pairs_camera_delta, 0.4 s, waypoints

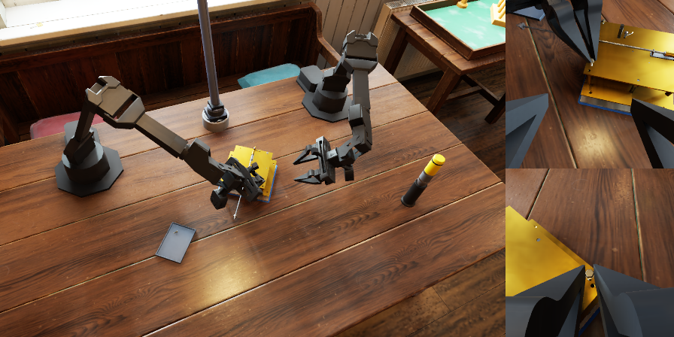R 26 39 1127, 59 13 80, 54 67 -51, 6. L 134 8 1089, -79 37 49, 3 -78 62, 60. Camera 1001, 7 -62 -78

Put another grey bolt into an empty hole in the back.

R: position x=-1 y=+6 z=+8 rotation rx=+0.1 ry=-0.5 rz=-0.4 grip=-6 | L: position x=+0 y=+0 z=+0
